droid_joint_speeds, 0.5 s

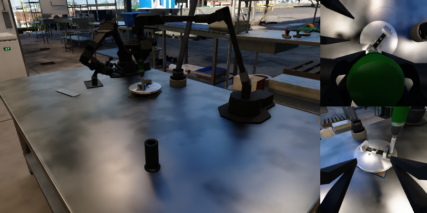R joints 36 40 71 55 100 61, 320 -75 119, -77 44 -46, 50 87 -2, 64. L joints 58 20 70 16 80 -53, 272 17 197, -14 -30 -94, -94 35 3, 30. Camera 915 945 438, -58 -71 -40, -77 64 -3

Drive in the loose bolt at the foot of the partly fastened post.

[0.00, 0.00, 0.00, 0.00, 0.00, 0.00, 0.04, -0.01, 0.06, -0.22, 0.00, 0.12, 0.02, 0.71]
